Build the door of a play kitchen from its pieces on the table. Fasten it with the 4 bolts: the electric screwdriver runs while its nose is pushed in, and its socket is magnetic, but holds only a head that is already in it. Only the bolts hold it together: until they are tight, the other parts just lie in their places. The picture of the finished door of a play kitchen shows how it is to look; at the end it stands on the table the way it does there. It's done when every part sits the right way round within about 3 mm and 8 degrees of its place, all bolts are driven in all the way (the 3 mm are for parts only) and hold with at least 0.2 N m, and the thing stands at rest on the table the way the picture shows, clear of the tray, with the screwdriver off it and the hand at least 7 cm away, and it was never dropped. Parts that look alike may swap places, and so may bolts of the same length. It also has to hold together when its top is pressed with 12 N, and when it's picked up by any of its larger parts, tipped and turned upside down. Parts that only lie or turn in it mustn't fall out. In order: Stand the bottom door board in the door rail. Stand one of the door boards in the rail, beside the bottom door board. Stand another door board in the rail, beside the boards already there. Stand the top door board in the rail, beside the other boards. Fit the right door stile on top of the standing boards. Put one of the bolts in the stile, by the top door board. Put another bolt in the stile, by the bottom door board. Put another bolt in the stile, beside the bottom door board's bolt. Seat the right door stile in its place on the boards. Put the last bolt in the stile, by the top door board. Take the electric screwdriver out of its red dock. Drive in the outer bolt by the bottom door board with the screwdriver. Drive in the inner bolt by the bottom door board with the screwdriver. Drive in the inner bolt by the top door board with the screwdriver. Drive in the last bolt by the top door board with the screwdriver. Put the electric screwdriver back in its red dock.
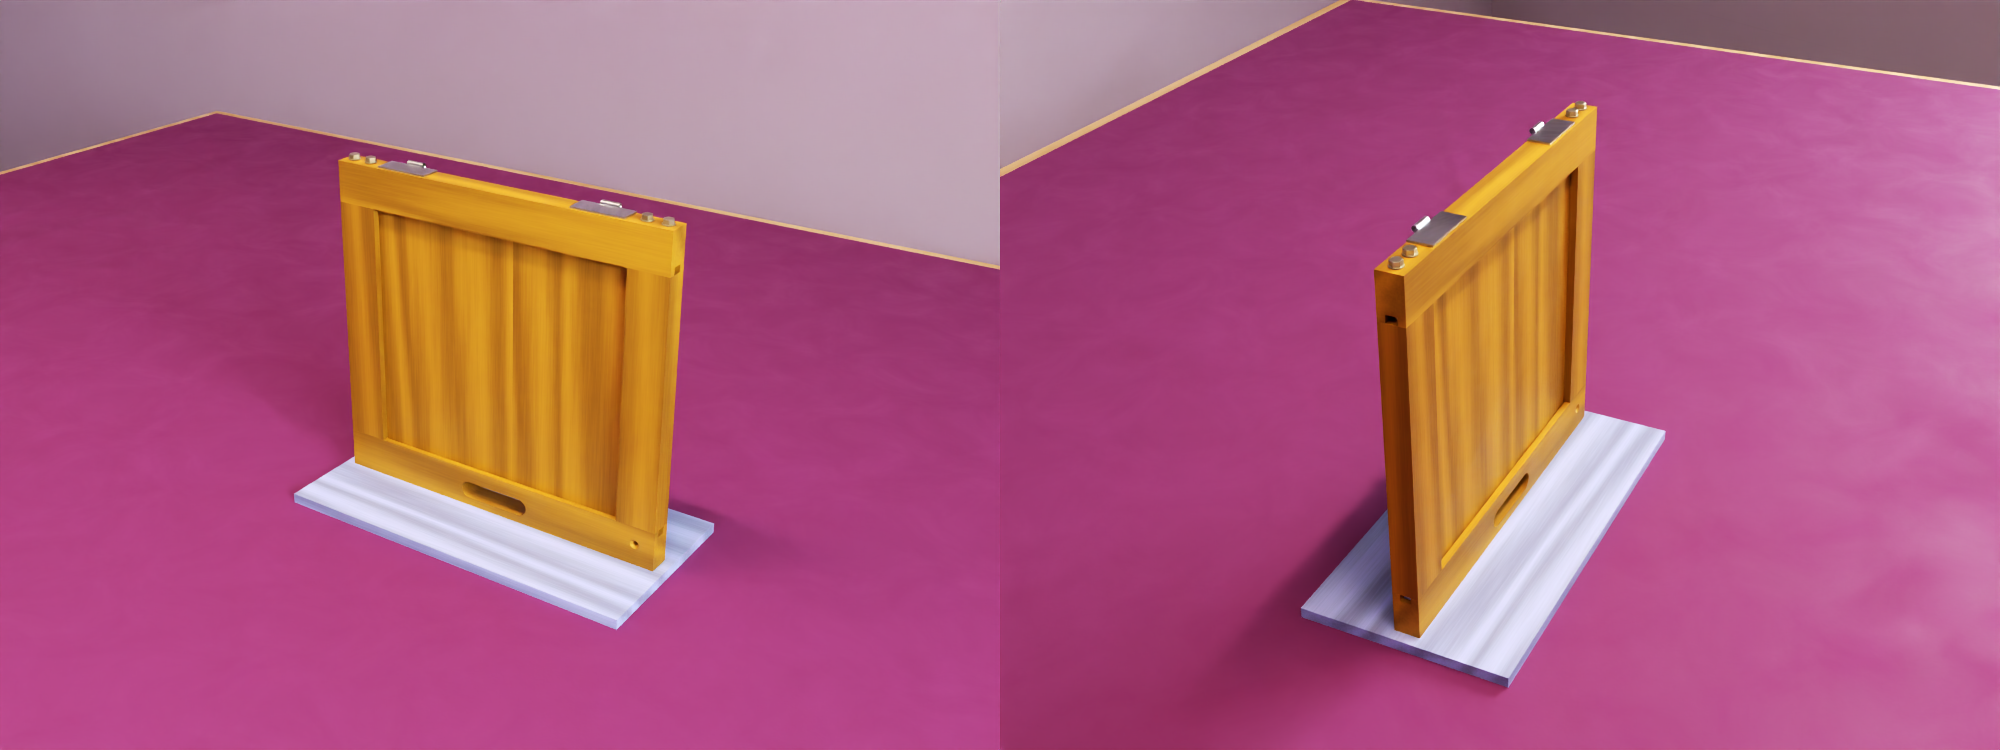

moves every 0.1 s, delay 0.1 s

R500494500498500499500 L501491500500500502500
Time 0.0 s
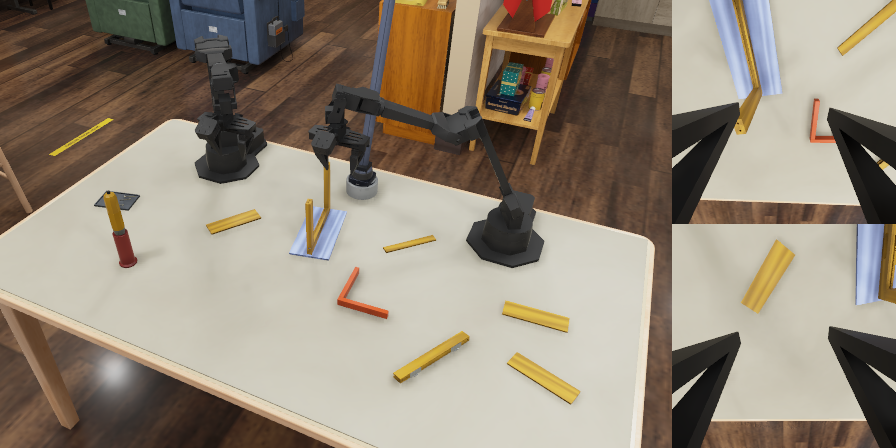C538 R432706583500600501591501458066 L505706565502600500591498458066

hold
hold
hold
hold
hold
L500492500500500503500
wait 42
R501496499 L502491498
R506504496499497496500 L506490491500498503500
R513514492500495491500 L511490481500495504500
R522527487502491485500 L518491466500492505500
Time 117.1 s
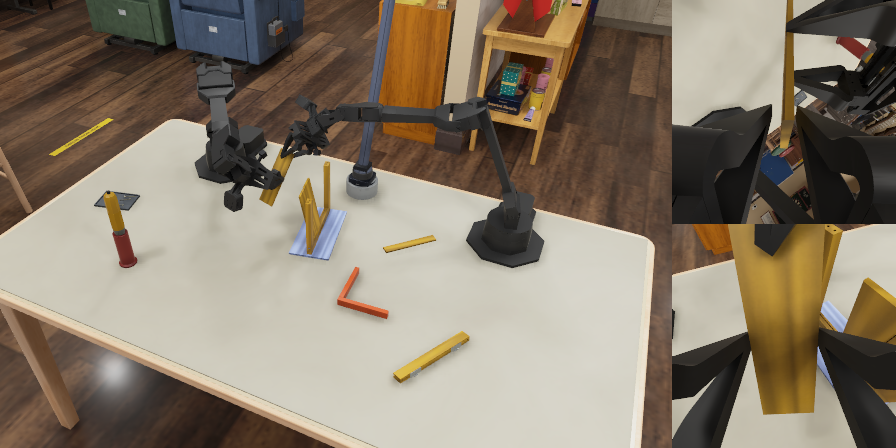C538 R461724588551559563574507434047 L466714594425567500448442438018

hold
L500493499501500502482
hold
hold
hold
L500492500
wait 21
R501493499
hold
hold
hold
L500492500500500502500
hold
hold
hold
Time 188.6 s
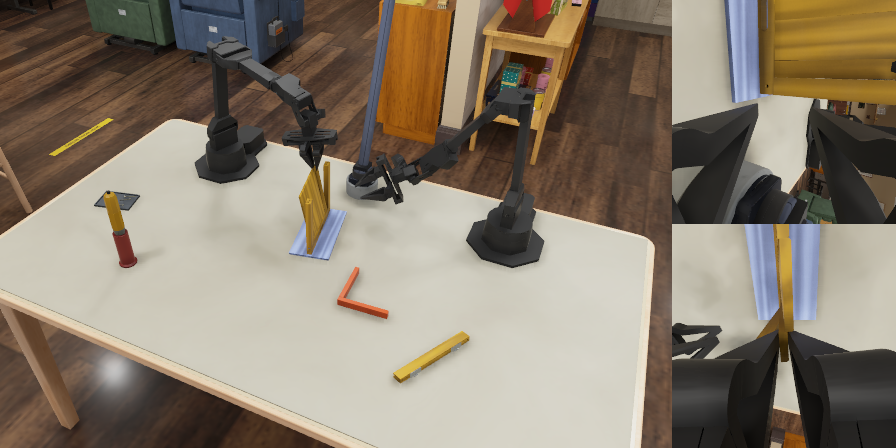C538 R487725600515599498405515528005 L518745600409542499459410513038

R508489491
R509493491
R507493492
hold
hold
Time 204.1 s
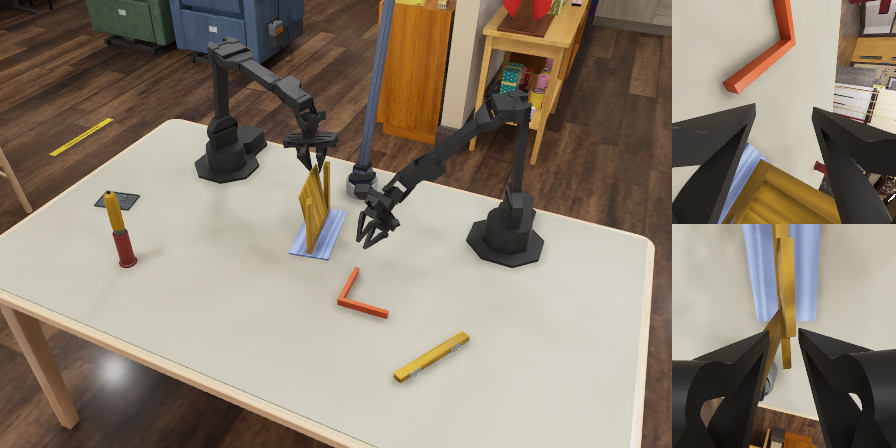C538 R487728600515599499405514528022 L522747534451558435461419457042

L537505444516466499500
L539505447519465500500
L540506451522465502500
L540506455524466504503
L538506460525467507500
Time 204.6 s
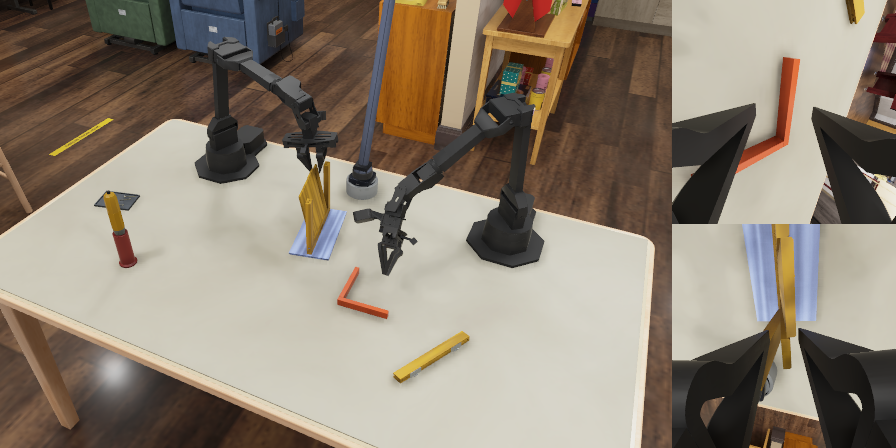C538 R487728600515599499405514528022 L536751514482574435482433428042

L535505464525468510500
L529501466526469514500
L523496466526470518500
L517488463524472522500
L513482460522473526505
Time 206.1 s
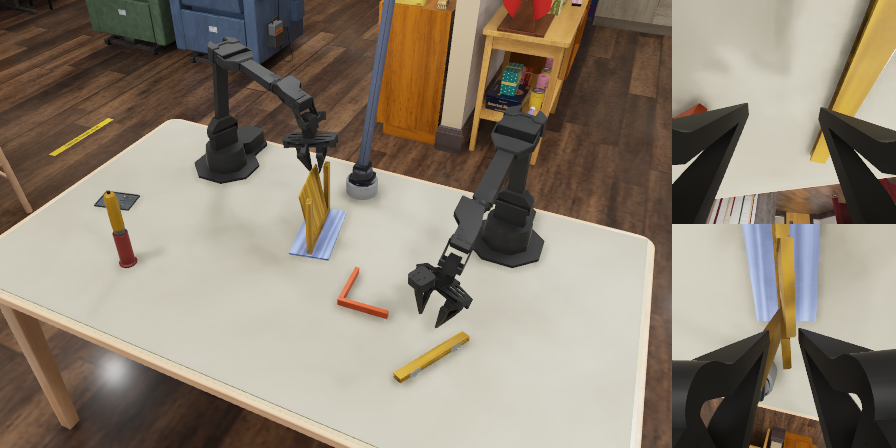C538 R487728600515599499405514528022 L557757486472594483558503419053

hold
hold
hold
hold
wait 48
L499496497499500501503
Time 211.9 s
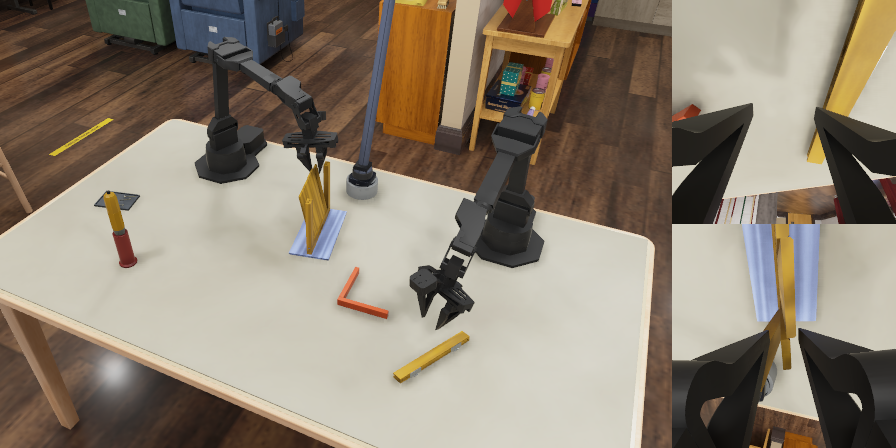C538 R487728600515599499405514528022 L559757482471594483558502418046

L519508466498498502500
L513516476
L507518486499499501500
L502516493
L500513497
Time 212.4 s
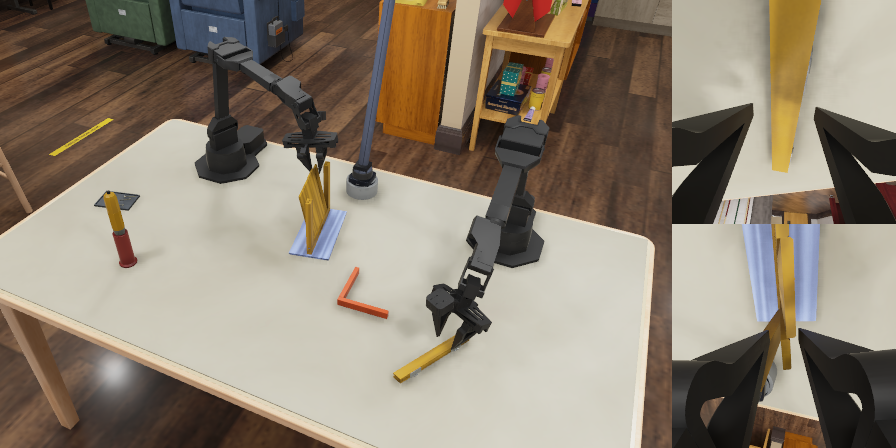C538 R487728600515599499405514528022 L565762473471594482559503419046

L500509498
hold
hold
hold
hold
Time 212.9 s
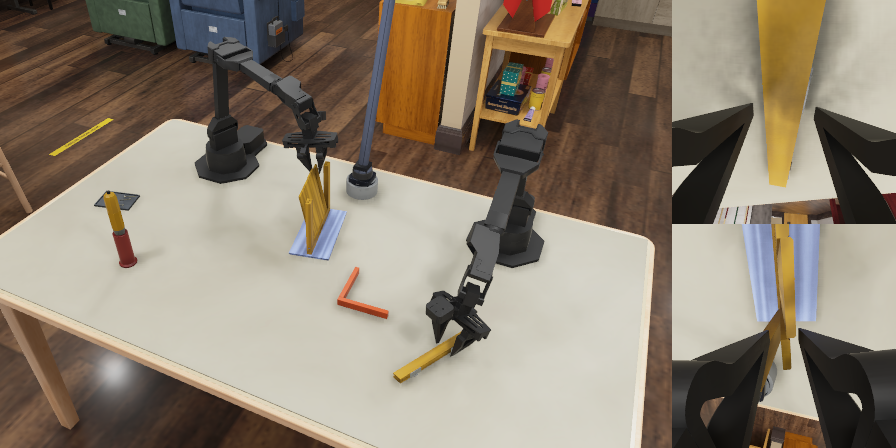C538 R487728600515599499405514528022 L566766472471594482559503419046

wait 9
L500497498499500500460
L500497498499500500460
L500497498499499500460
L500497498499499500467
hold
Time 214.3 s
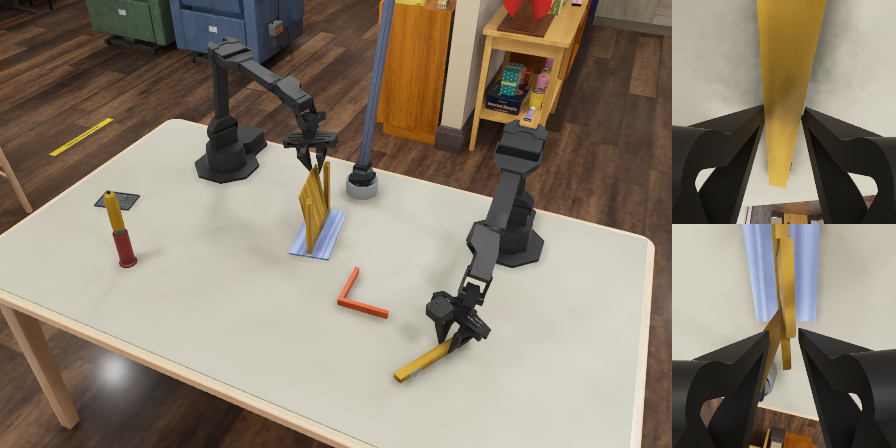C538 R487728600515599499405514528022 L566766472471594482559502419025

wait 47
R501490499 L499492498499500501500
R500477498498500498500 L498477495497500502500
R497465494495500498504 L494461494496500503500
R493461483491499502500 L487445496497497506500
R487463469485497506500 L475439500500492510500
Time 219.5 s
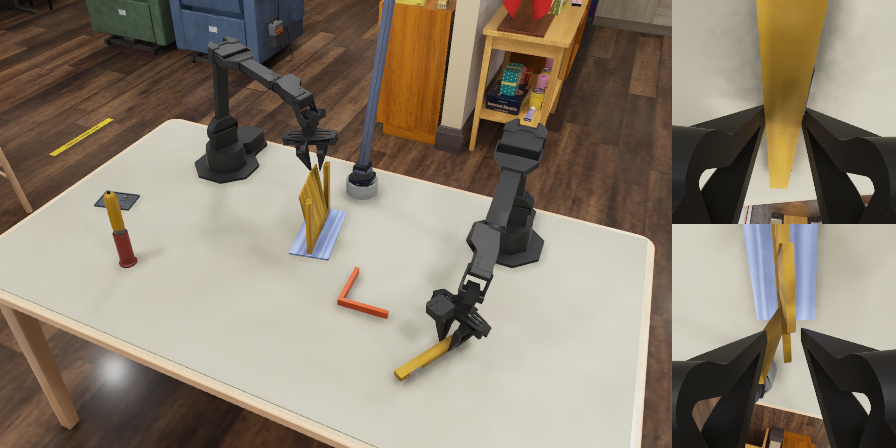C538 R487725600514599499405513528026 L566764473471594483559503419025

R481469453477494512500 L460451510508485515500
R477477440471492517503 L446465519515480519500
R475480432468491521500 L438472524520476522500
R475475430466490523500 L435473526522475523500
R475468431466490524500 L436474528524475523500
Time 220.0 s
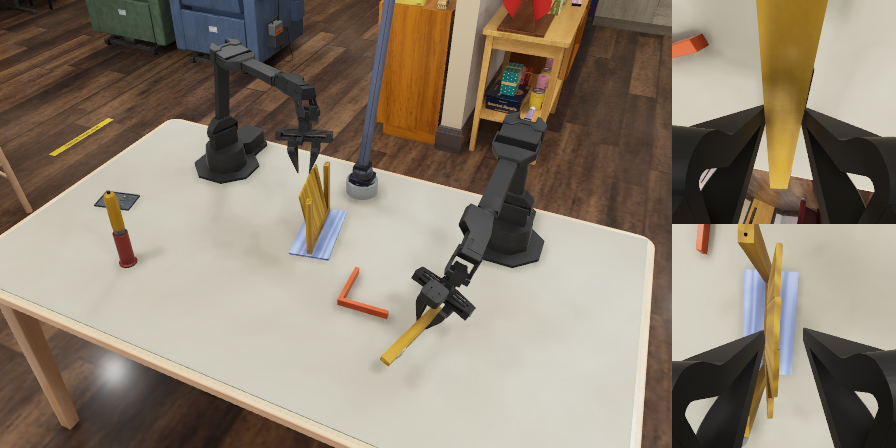C538 R479716580494594467401499516029 L549751479456589491575531441025

R477462436467489524505 L437474529526475522500
R482457443470489524500 L438472528528476521500
R487457452473491521500 L439471528529477520500
R492462464479493517500 L441470528531478519500
R496469474484495512500 L443469529532479518500
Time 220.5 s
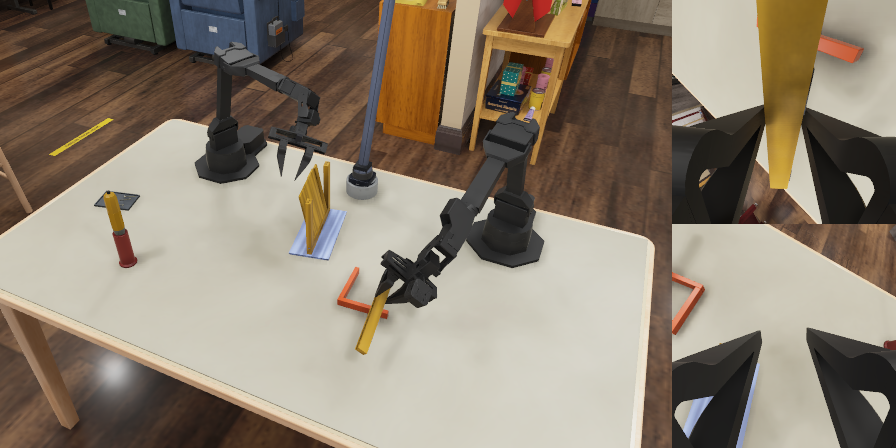C538 R470704556473566430405468507034 L523743493432573505573568496025

L445468530533481517500
R500483492 L447467530534482516500
L449465531536483515500
L452462531537484514500
L455461531537486513500
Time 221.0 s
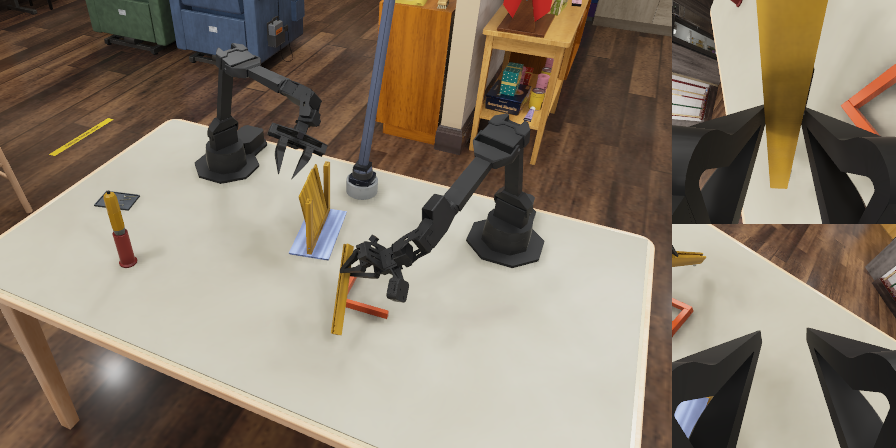C538 R470701553470560425408463507034 L504733506417553517553567551025

L458460531538487513500
L460459530539489512500
L462458529540490511500
L464457529540491511500
L467458529540492510500
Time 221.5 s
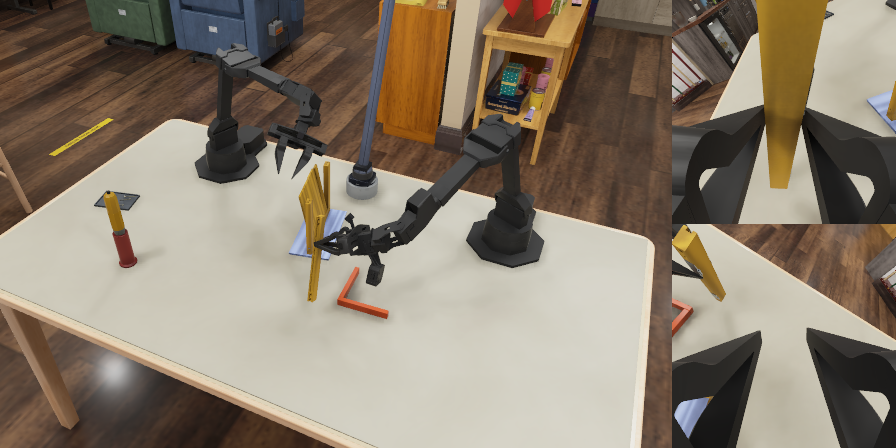C538 R470700553470560425408463507034 L488721518408529525534531589025

L469458529541493509500
L472459528541495509500
L474460526541496509500
L476462524541497508500
L478462523542498507500
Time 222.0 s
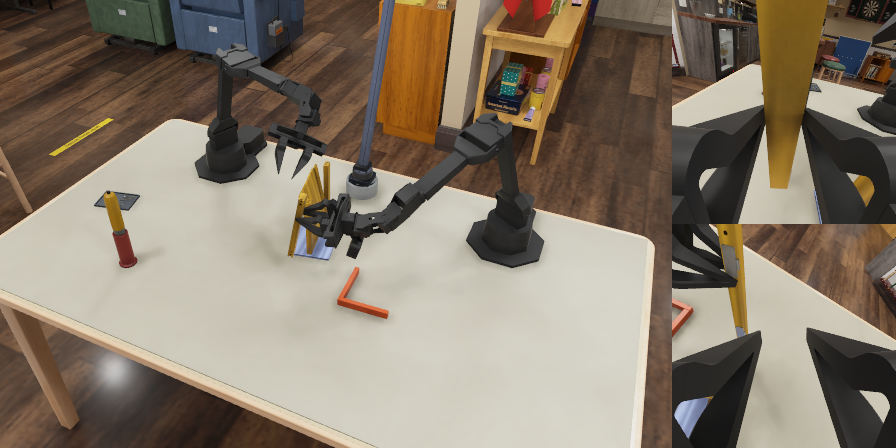C538 R470700553470560425408463507034 L479710528404508527525482595025

L479463522541499507500
L482464520539500507500
L485468517534501507500
R500491498 L489472513527501506500
L493477508518501505500
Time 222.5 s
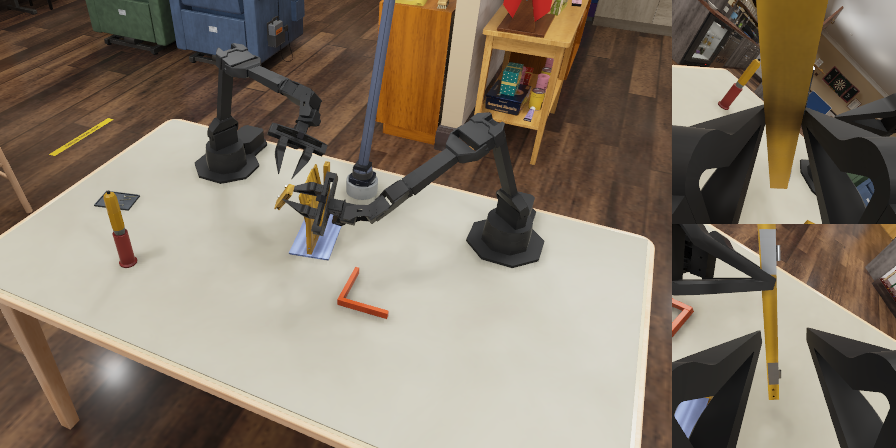C538 R470700553470560425408463507034 L471701536404489524526435572025

L496481504510500504500
L498484502505500504500
hold
hold
L500488501
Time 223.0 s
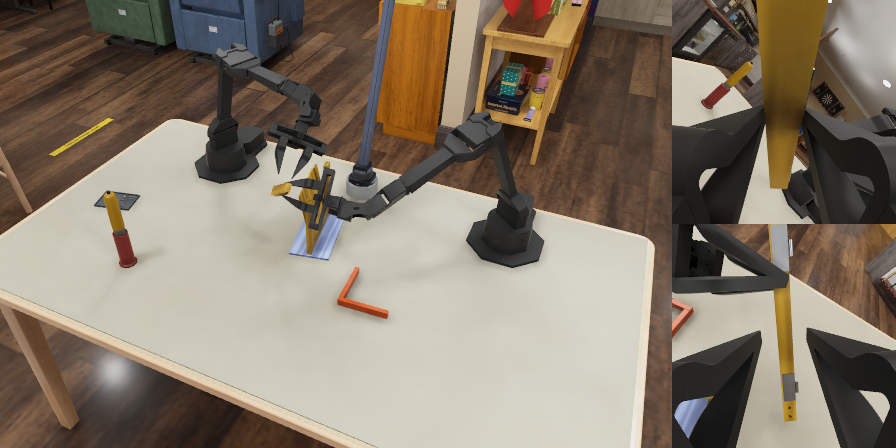C538 R470700553470560425408463507034 L470699538404484523527427563025

hold
hold
R500491498
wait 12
R500492498498499499493
R498498494
R495506490500498498500
R491513486500498497500
R489516484501497497500
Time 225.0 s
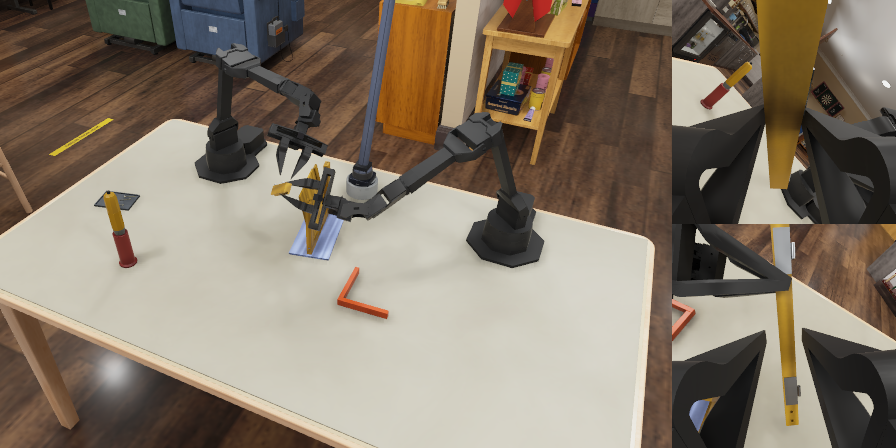C538 R470702551472560425407464505027 L470699538404484523527427563025

R490514485500497497500
R493510488
R496505492500498498500
hold
hold
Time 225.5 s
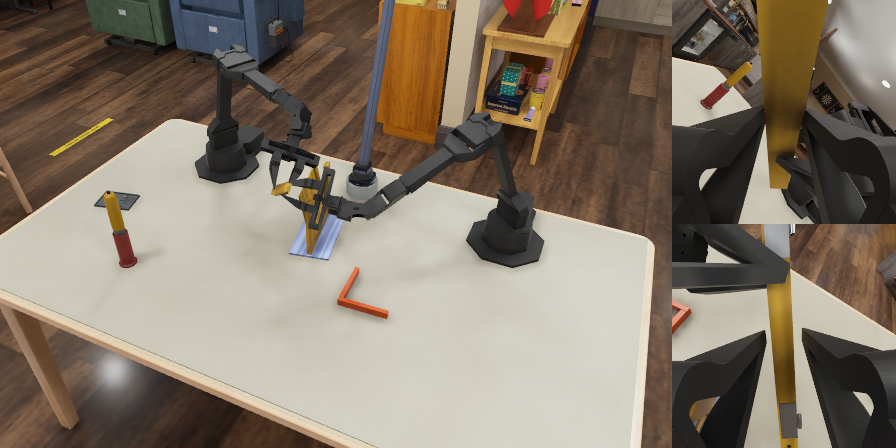C538 R466707546476562425406466503027 L470699538404484523527427563025

hold
hold
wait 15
R499496500499500500473
hold
hold
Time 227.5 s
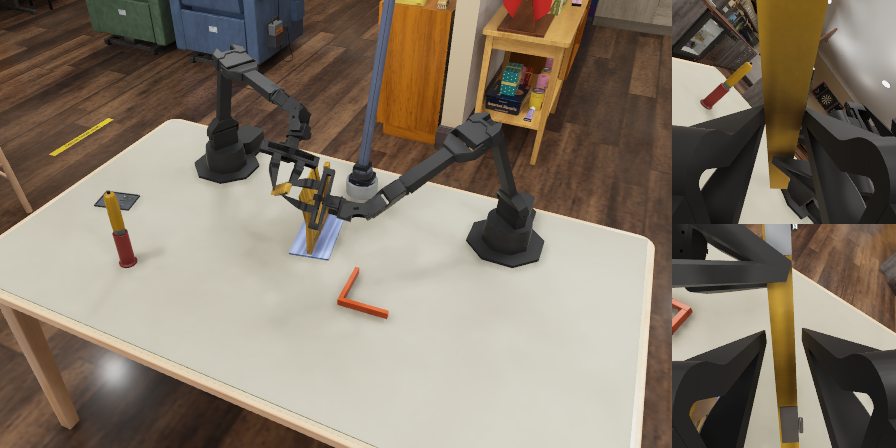C538 R466708546477562425406467502025 L470699538404484523527427563025

hold
hold
hold
hold
hold
hold
hold
hold
hold
hold
hold
hold
hold
hold
hold
hold
hold
hold
hold
hold
hold
hold
hold
hold
L500488501
hold
hold
hold
hold
hold
hold
hold
hold
hold
hold
hold
hold
hold
hold
hold
hold
hold
hold
hold
hold
R500495499
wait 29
L500488501500500503517
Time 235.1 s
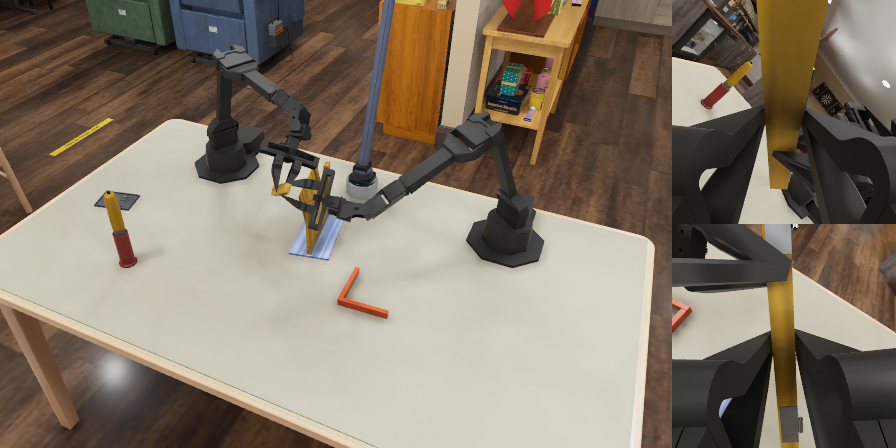C538 R466708546476562425406467502013 L470699538404484523527427563025

hold
hold
hold
L504486502
L514482501498501504500
R499493502499500498500 L526480500497501504500
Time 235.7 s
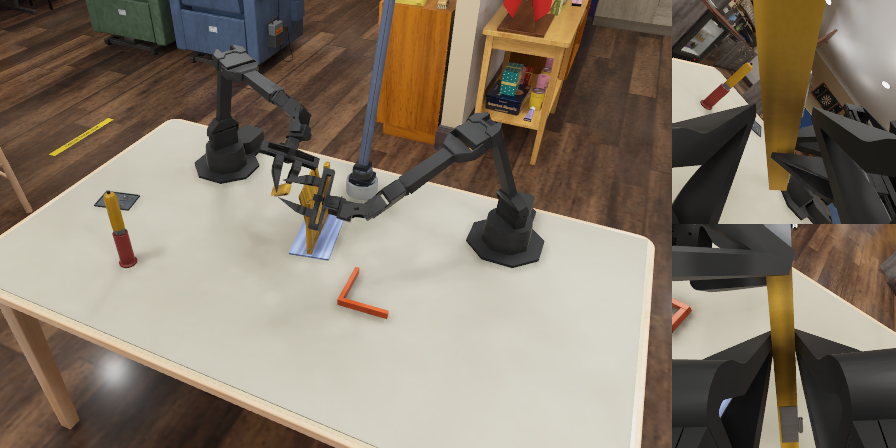C538 R466709546476562425406467502013 L470699538404484522527427563042

R499492508501501493500 L540481498494500505500
R498494517505502488500 L548488500490500505505
R497498527509504481500 L551503510483500505500
R497500537513505475500 L550515523476501505508
R501505544517507471500 L548521533472503506500
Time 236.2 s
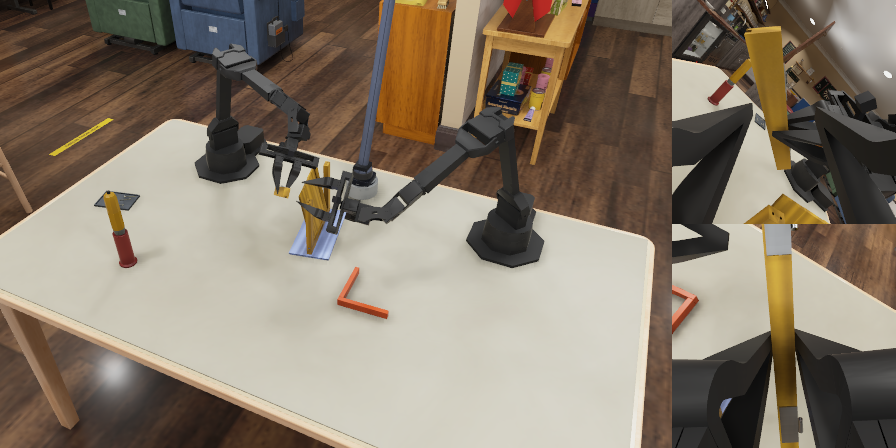C538 R466713552482572433403478502013 L485703538404486525528436572051

R506506549520508468500 L546521538471504507504
R510504552521509467500 L546519538472504508500
R512499553521509467500 L547517538472504508505
R514493553520509467500 L548516538473504509500
R515490549517509470500 L548516537474504509503
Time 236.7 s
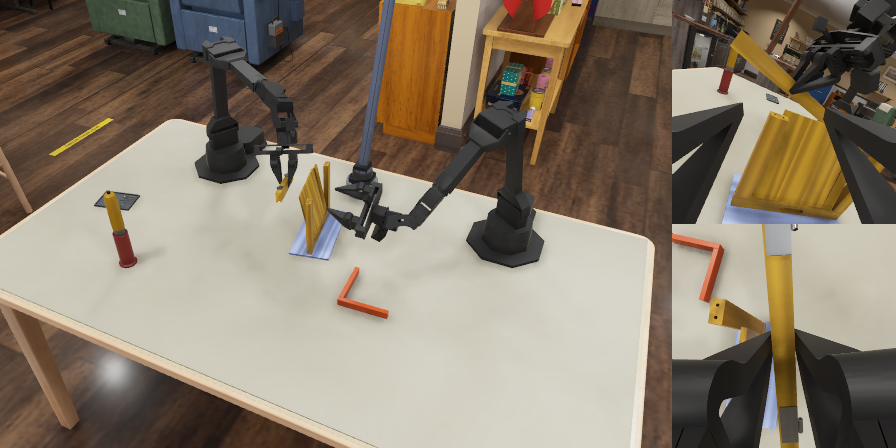C538 R469719569506590456401512511013 L501716551406491533534469589061

R515493541514507475500 L545514534477504509500
R515499529510505482500 L539511530481503508500
R512507517506503489500 L530506524485503507500
R510508506 L521501518490502505500
R512501500 L512496511
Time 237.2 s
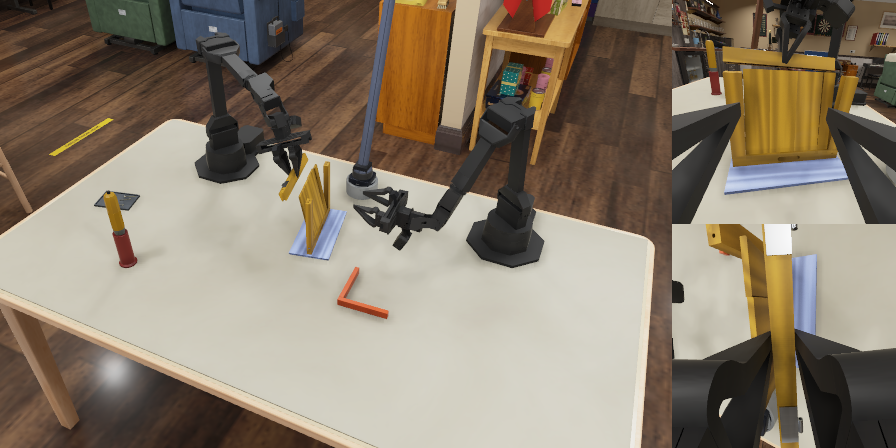C538 R475723585530592475411537526013 L519726564408495540539503592064

R516494498
R519492497
R518488496 L502491501499500503500
L501491501
R507490497498500498500
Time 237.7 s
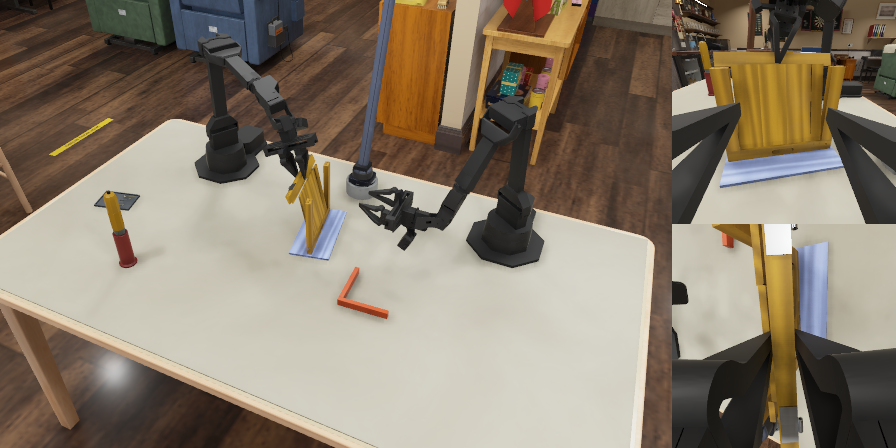C538 R480723584531592476411538527013 L521726566409496540540505591064

R503490498
R501490498
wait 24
R504489498497500497500
R507488499497500495500
R510488499497500494500
R511488499497499494500
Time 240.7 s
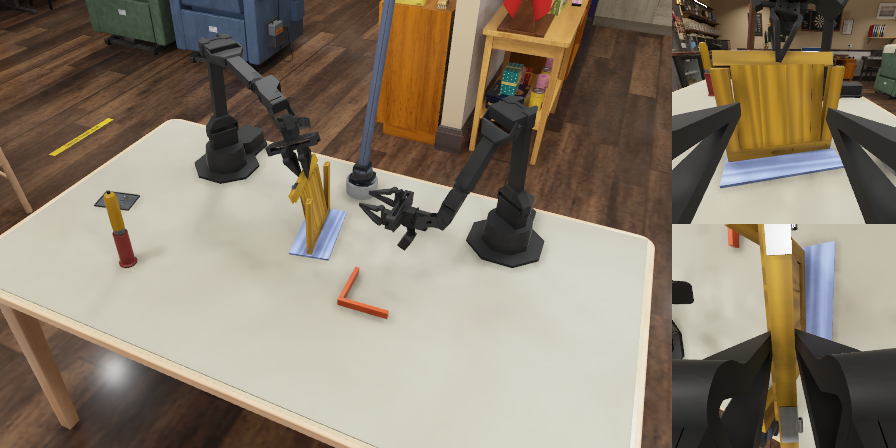C538 R481723584533591475412539527013 L521726566409496540540506591064

hold
hold
R503490499498500497500
R502491499
R501491499
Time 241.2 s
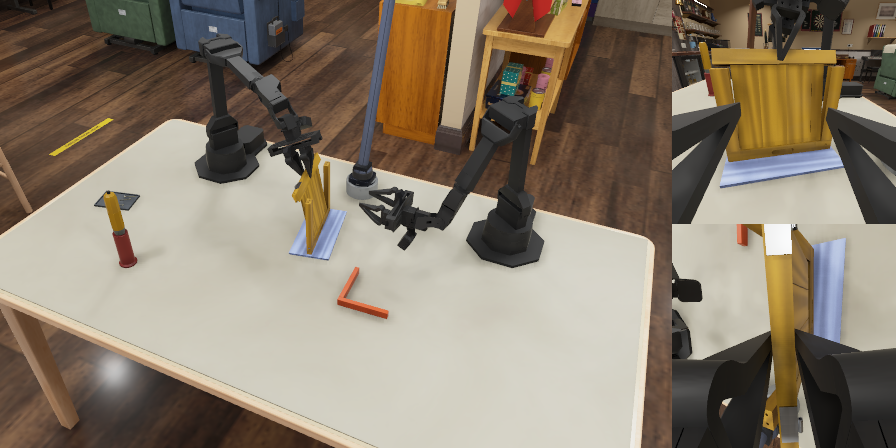C538 R483722584536590475413542526013 L521726566409496540540506591064

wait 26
R501493498
R501495498499500499500
R501496498
hold
R501496498
R501496498
R501496498
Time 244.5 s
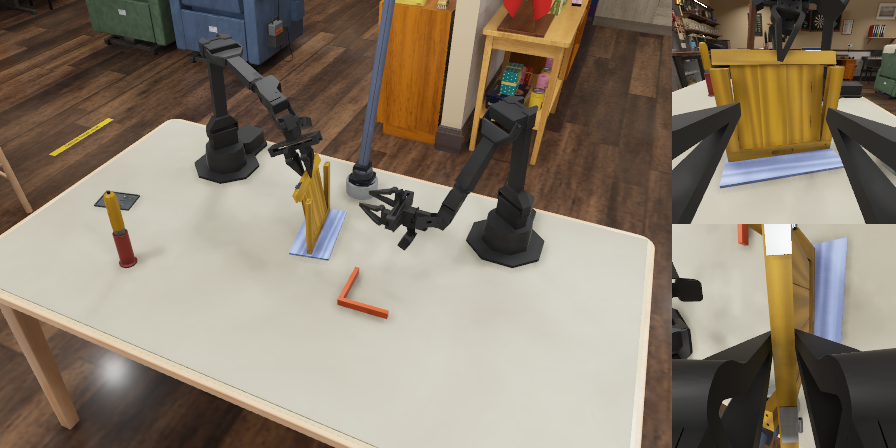C538 R483723584536590475413542525013 L521726566409496540540506591064

R501497497
hold
R502496497
R503495497499500500500
R503494497499501503500
R504493497500501505500
R504493498500500507500
R504493498500500507500
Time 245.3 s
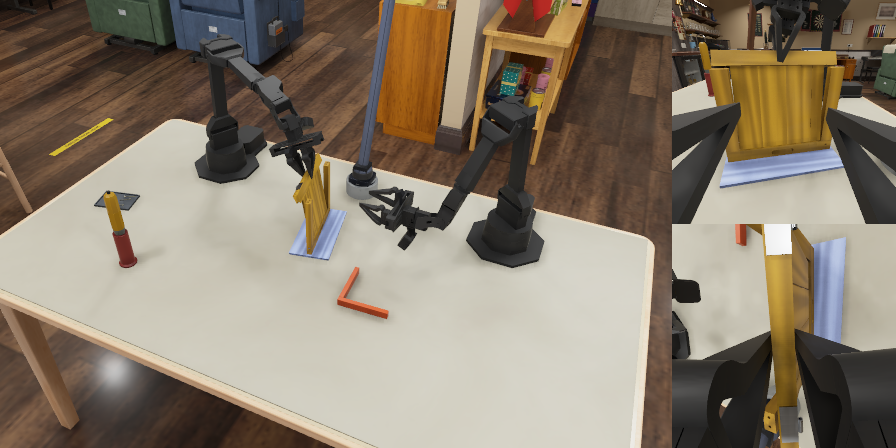C538 R484723584534591475412540527013 L521726566409496540540506591064

R505493498500500506500
R505493498500500506500
R505493497500500506500
R504493497500500506500
R504492497500500506500
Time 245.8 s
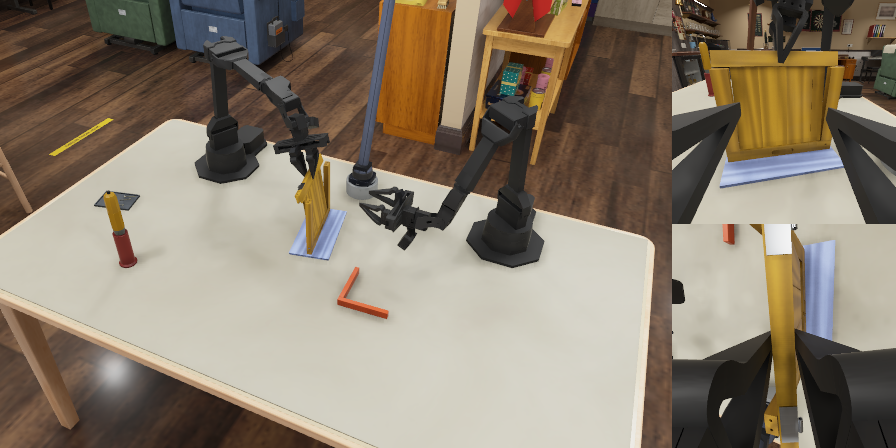C538 R485723584523595478408528528013 L521726566409496540540506591064

R504491497500500506500
R504491498500500505500
R504491498
hold
hold
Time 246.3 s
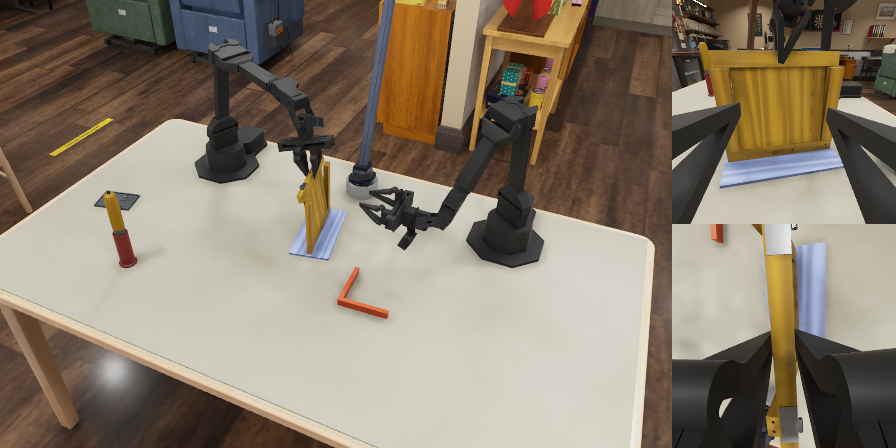C538 R486722584515597480406520528013 L521726566409496540540506591064

hold
R502492498498500499500
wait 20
R503492498499500499500
R504491498499500501500
R505491498499500502500
R506491499499500503500
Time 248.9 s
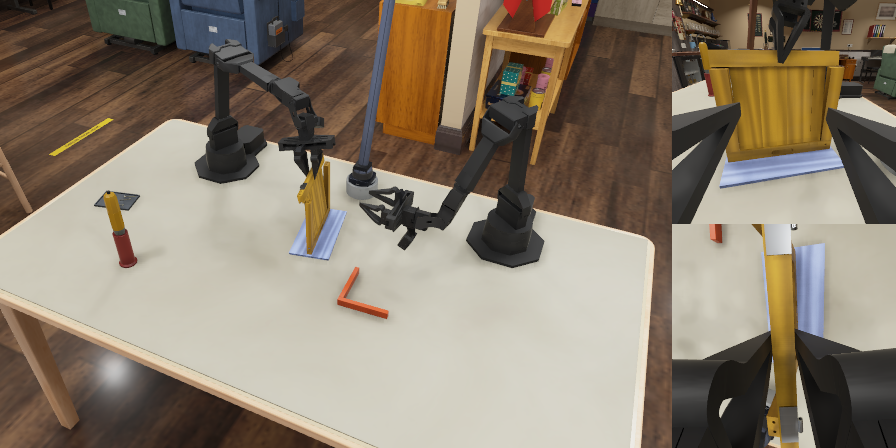C538 R485722583514597480406519528013 L521726566409495540540506591064

R506492499499500504500
R506492498500500504500
R506492498500500504500
R506493498500500504500
R506493498499500504500
